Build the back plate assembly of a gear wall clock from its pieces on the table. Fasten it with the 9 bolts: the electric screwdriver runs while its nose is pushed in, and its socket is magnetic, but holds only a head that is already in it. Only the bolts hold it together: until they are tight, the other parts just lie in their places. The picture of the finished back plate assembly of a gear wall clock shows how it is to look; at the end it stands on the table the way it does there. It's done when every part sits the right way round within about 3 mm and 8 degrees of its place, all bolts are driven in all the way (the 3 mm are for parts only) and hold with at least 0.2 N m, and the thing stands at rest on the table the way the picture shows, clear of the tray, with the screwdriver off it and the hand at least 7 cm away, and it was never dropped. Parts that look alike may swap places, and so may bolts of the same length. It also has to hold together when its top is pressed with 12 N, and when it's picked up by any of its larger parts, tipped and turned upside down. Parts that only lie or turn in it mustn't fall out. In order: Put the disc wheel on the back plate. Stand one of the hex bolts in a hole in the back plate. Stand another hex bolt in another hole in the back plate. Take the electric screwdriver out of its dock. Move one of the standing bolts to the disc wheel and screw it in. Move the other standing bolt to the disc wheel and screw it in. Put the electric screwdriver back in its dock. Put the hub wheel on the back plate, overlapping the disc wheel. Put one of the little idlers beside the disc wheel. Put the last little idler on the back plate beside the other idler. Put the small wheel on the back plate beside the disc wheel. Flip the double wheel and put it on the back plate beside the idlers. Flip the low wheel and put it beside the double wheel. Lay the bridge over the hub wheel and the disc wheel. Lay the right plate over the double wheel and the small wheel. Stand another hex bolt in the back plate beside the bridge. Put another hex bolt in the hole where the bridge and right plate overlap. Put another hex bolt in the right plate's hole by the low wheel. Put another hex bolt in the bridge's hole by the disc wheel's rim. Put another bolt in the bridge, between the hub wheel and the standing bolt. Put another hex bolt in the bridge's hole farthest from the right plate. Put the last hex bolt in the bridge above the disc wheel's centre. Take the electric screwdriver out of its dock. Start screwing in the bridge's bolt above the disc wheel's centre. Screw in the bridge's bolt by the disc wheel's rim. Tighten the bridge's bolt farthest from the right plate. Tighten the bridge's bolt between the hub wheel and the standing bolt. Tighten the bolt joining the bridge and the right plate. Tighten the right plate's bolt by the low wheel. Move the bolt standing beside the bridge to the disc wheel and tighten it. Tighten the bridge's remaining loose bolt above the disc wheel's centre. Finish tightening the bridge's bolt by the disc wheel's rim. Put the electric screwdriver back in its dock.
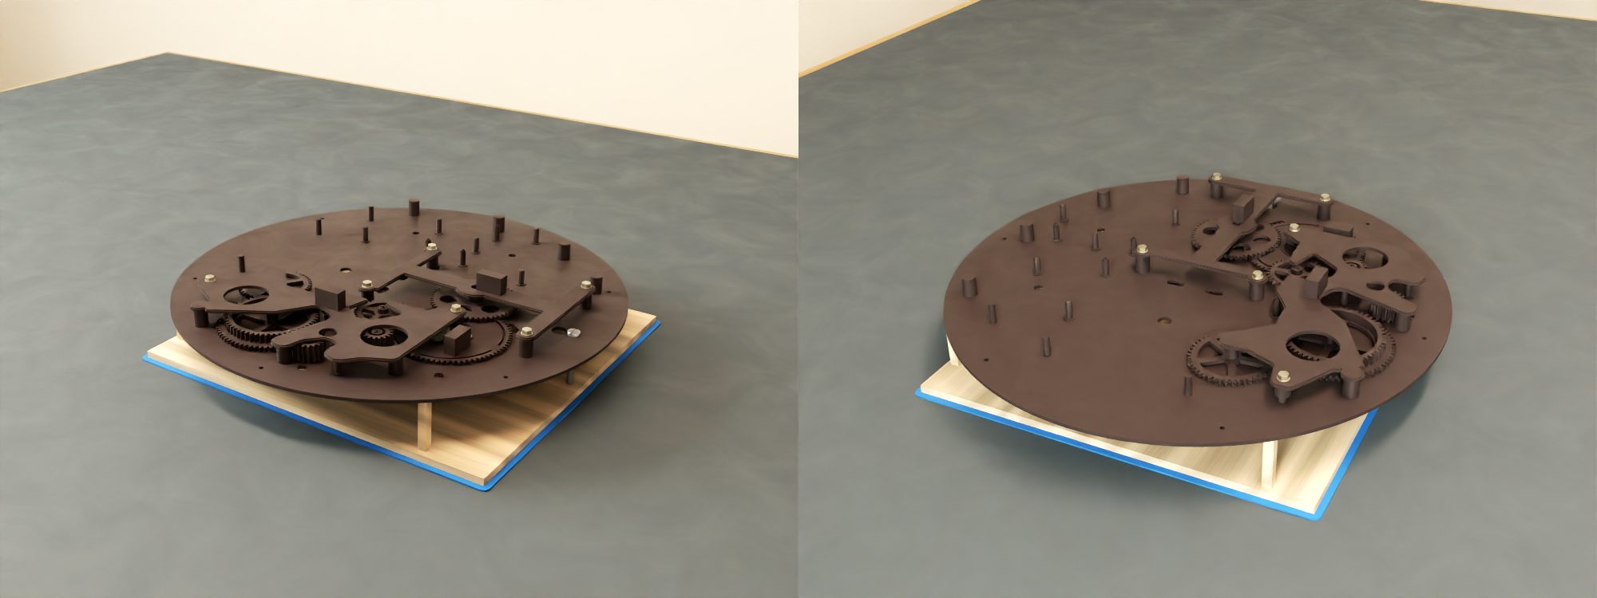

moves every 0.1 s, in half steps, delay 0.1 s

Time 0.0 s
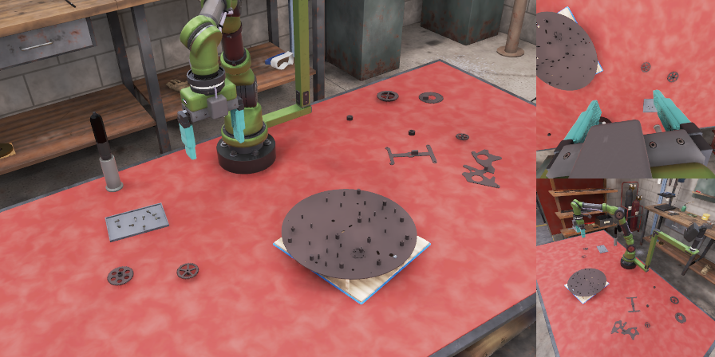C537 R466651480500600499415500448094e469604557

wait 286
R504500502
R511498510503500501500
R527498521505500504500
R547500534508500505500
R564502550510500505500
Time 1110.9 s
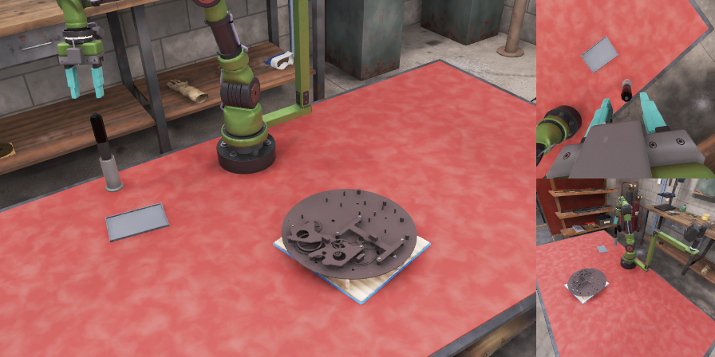C537 R379657554498597476400499504050e457600572

R501494502
R500498500
hold
R500500500
hold
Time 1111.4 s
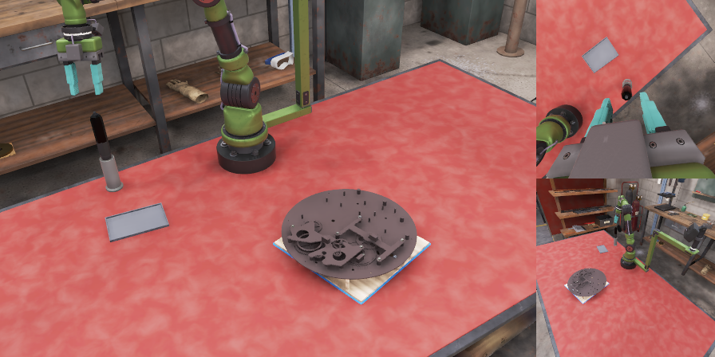C537 R379656554498597476400499504050e457600572

hold
hold
hold
hold
hold
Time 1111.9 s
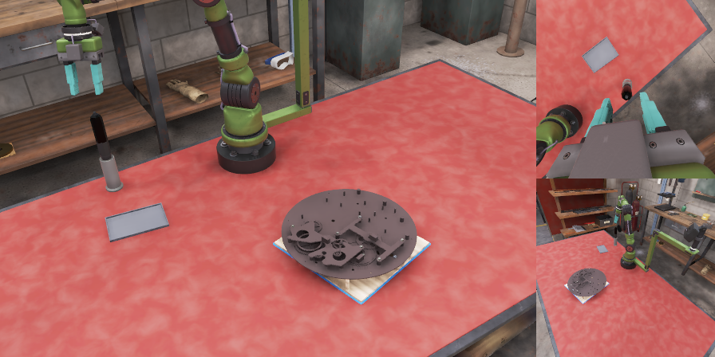C537 R379656554498597476400499504050e457600572

done
